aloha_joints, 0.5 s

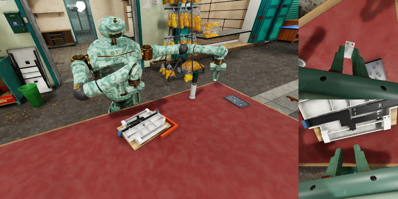R joints 92 8 -72 100 132 -138 -54, 459 17 130, 1 0 -100, 25 -97 0, 25. L joints 95 86 -80 56 127 -107 -36, 407 715 106, 6 -3 -100, 64 77 1, 17. Torso joints 200. Base. Camera 1128 -167 598, -77 31 -55, 40 91 -5
[1.667, 1.507, -1.397, 0.977, 2.213, -1.870, -0.632, 0.16, 1.603, 0.138, -1.253, 1.742, 2.298, -2.414, -0.934, 0.23, 0.200, 0.000, 0.000, 0.000]

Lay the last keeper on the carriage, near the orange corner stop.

[1.853, 1.518, -1.215, 1.177, 2.393, -2.407, -0.131, 0.00, 1.612, 0.153, -1.255, 1.749, 2.314, -2.414, -0.938, 0.23, 0.200, 0.000, 0.000, 0.000]
